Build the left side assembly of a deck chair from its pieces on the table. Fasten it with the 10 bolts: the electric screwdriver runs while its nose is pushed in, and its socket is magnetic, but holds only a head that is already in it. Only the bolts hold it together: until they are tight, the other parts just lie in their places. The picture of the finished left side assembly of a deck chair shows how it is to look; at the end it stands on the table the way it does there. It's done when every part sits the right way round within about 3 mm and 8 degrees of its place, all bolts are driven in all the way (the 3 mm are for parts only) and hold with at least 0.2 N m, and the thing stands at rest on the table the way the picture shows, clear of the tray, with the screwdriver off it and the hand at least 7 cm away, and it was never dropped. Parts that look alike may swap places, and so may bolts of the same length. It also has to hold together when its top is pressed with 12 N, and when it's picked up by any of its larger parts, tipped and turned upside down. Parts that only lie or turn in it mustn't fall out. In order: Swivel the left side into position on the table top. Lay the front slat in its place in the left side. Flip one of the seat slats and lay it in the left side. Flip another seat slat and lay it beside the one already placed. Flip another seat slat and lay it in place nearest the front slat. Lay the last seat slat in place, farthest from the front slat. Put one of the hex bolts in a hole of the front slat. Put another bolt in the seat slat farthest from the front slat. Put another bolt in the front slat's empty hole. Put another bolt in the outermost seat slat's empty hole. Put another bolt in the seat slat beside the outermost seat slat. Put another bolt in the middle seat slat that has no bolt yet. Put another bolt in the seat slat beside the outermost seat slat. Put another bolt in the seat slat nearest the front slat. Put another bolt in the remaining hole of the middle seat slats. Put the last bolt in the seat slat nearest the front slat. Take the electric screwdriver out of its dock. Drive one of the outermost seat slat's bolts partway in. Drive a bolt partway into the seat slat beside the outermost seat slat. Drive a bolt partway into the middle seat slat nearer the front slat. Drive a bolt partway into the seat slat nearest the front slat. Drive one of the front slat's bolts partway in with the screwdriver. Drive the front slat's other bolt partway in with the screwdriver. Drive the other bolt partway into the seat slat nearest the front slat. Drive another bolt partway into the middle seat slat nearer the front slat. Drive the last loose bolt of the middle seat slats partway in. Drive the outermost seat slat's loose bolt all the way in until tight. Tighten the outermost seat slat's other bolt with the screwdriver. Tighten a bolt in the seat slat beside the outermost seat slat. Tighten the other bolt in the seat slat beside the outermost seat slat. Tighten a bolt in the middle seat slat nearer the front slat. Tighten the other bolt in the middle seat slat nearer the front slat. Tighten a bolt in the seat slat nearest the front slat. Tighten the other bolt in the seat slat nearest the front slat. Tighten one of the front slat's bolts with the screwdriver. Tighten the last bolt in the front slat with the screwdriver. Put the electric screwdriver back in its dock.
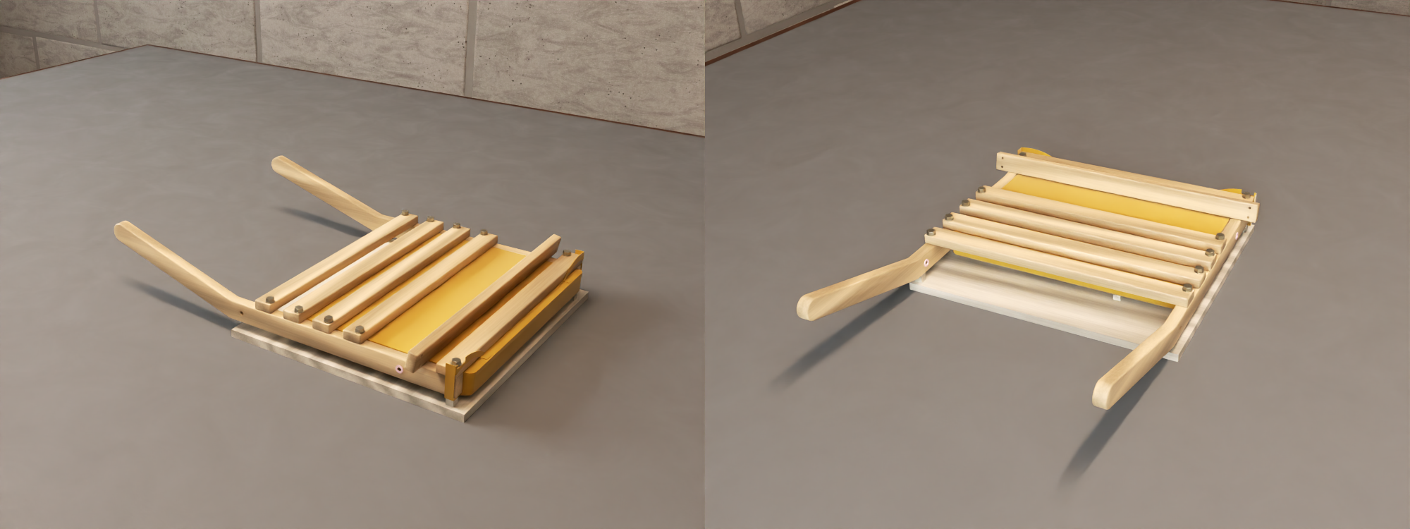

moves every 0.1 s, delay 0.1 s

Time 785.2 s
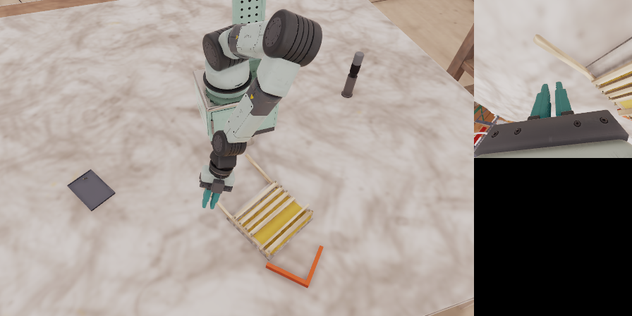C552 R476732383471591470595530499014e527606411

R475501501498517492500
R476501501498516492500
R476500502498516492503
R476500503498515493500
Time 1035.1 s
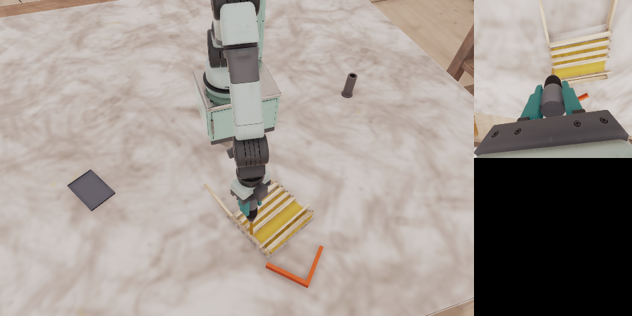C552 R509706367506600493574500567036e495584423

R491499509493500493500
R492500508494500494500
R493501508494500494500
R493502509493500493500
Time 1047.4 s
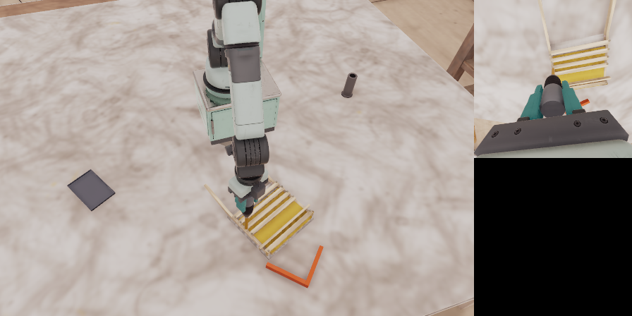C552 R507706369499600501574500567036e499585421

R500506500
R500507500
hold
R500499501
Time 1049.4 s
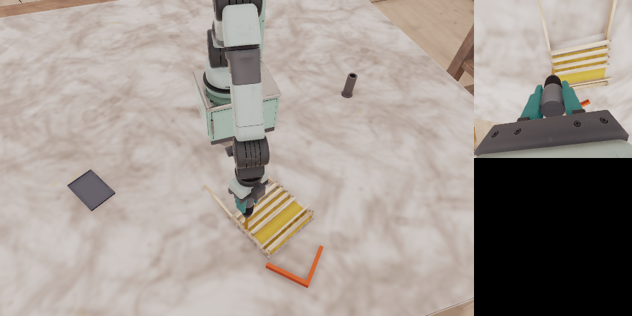C552 R507707369499600501574500567036e499586420

R500496501
R500497501
hold
hold
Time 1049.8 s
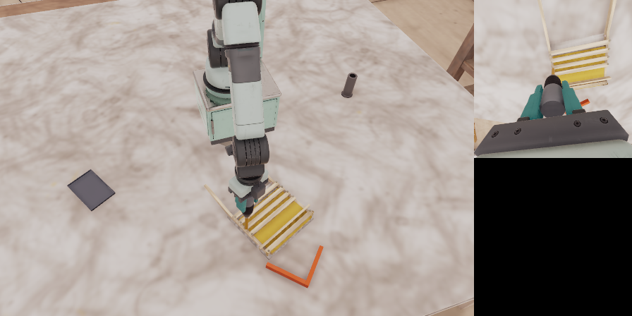C552 R507706369499600501574500567036e499585421

hold
hold
hold
R500499500
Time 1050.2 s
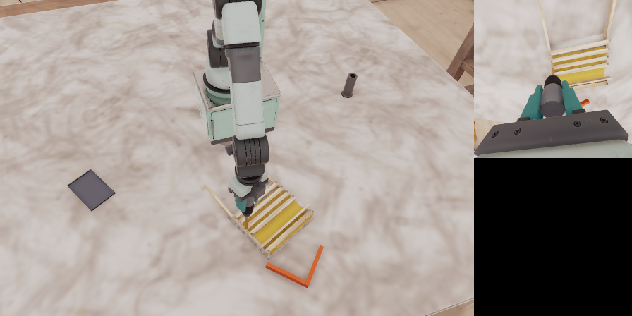C552 R507706369499600501574500567036e499585421

hold
hold
hold
hold
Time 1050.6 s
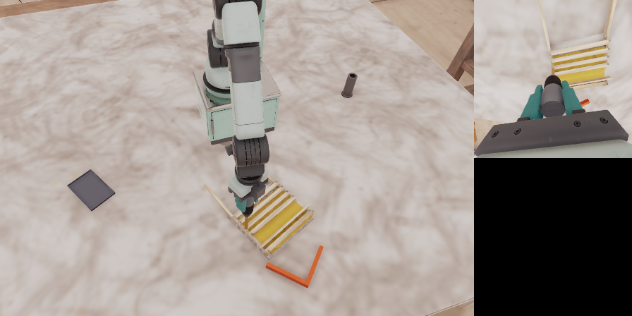C552 R507706369499600501574500567036e499585421

hold
hold
hold
hold
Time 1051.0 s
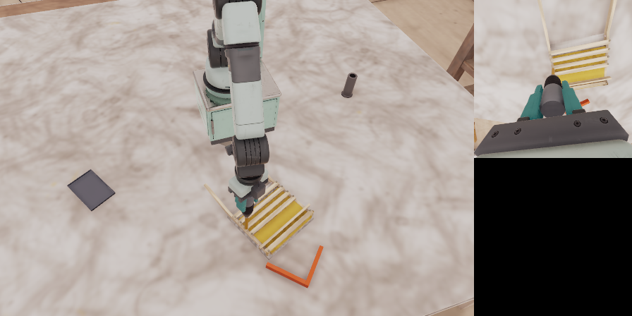C552 R507706369499600501574500567036e499585421

hold
hold
hold
hold
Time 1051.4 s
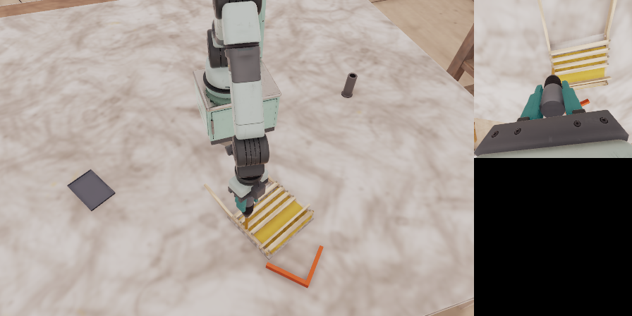C552 R507706369499600501574500567036e499585421

hold
hold
hold
hold
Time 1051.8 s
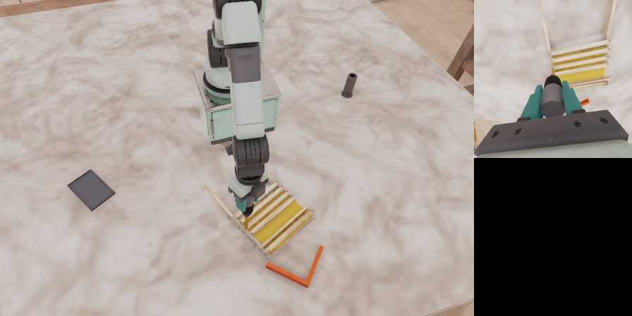C552 R507706369499600501574500567036e499585421

hold
R500498500
R499497501499500498500
R495496505495500496500
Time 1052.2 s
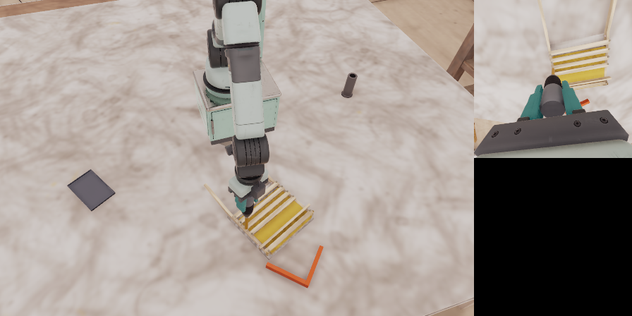C552 R507706369499600501574500567036e499585421

R492496509492500493500
R491497511492500492500
R491499510492500493500
R492501509493500494500
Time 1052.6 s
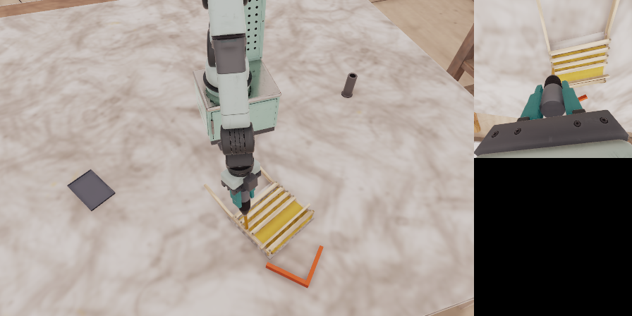C552 R504706372509599491574500567036e491582426

R492501509494500494500
R492501509494500494500
R491502509494500493500
R491503509494500493500
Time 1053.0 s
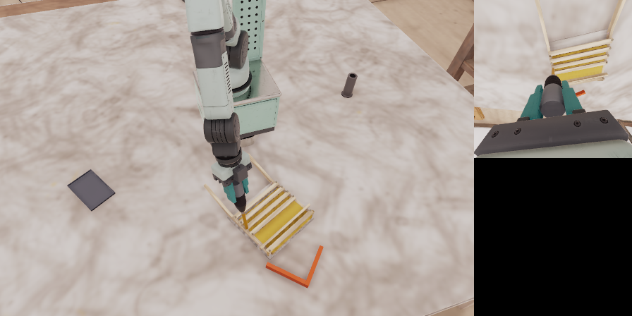C552 R501707376518596480574500567036e480580429

R493503508494500494500
R497502504496500497500
R499499501
R501494499501499501500
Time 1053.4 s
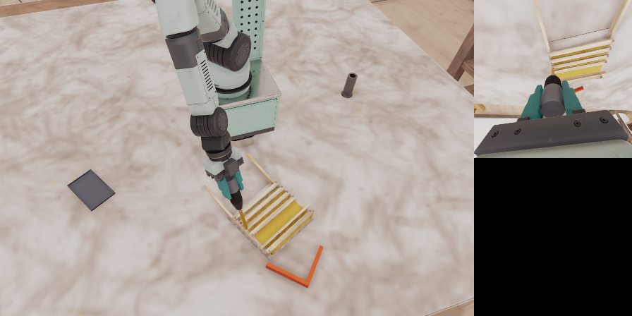C552 R498708379526592472575500567036e465582431

R503490497504499503500
R506489494507500506500
R509490491510500509500
R509492490511500511500
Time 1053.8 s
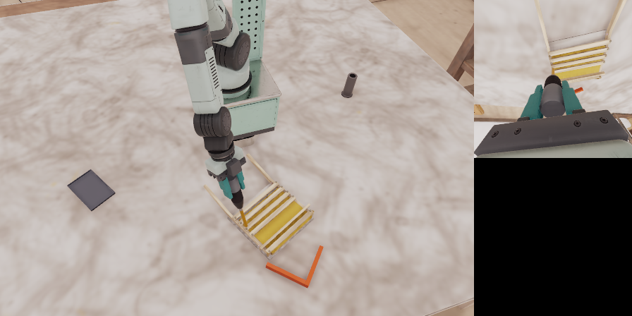C552 R499705378521595478574499567036e475579432

R509493489512500511500
R509495489512500511500
R508496490510500510500
R505497494506500506500
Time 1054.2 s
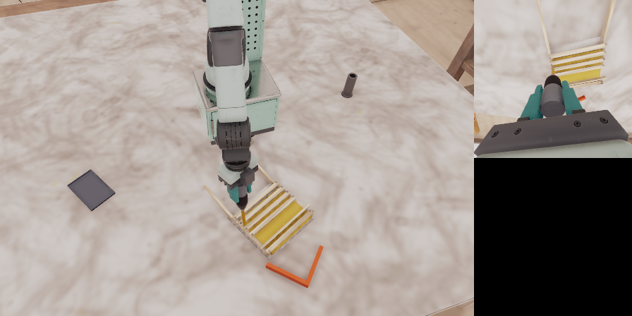C552 R503702373505600496574499567036e494581427

R502498498
hold
hold
hold
hold
